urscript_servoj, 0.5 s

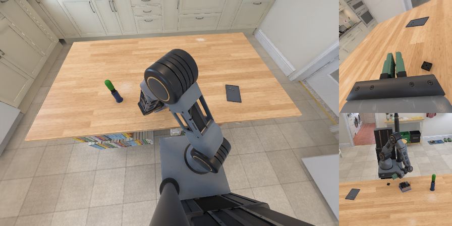R joints -44 31 127 -72 88 -5, 400 78 129, 46 -88 -15, -87 -41 -27, 7. Torso joints 405. Base. Camera 4 159 654, 47 -5 -88, -11 -99 0
servoj([-0.7647, 0.5492, 2.2136, -1.2603, 1.5346, -0.0838])
rq_move(237)
set_torso([0.405])
set_base([0.000, 0.000, 0.0000])

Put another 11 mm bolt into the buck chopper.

servoj([-1.0074, 0.6542, 2.2768, -1.5289, 1.5420, -0.1865])
rq_move(255)
set_base([0.000, 0.000, -0.0005])
